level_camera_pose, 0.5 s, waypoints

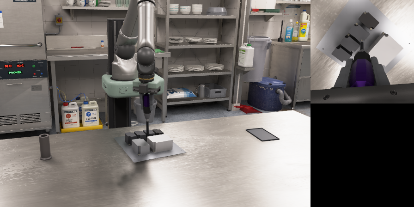R -29 413 1325, 3 100 7, 94 0 -35, 31. Base. Camera 595, 0 29 96, 100 -2 0
R493603581503600507594500465031 B500500500

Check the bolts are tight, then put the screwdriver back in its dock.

R495597565503600507594500465000
